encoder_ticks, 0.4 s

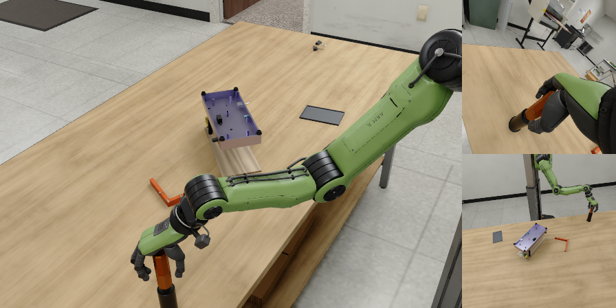R joints 31 21 77 -76 30, 627 -371 153, 0 0 -100, 81 -59 0, 52, tips 15 13 124, 23 80 125, 6 80 125, -10 40 66. Torso joints 761. Base. Camera 866 285 937, -44 -68 -58, -83 56 -4
2398,2283,2920,1182,2392,52,15,13,124,23,80,125,6,80,125,-10,40,66,761,0,0,2048

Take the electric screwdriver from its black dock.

2396,2282,2914,1191,2394,52,15,13,124,23,80,125,6,80,125,-10,41,66,761,0,0,2048
